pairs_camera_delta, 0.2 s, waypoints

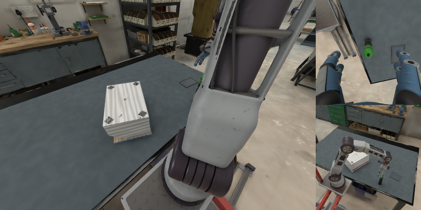R 280 -206 618, 0 69 73, -44 -65 62, 126, tips 18 -74 147, 18 74 147, -18 74 147, -18 -74 147. Base. Camera 566, 0 -70 -72

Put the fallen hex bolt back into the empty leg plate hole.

position x=-1 y=+0 z=+0 thumb thumb_x=+0 thumb_y=+3 thumb_z=+1 index index_x=+0 index_y=-4 index_z=+2 middle middle_x=+0 middle_y=-4 middle_z=+2 ring ring_x=+0 ring_y=+4 ring_z=+2 | base forward=+0 left=+0 turn_left=+0.0
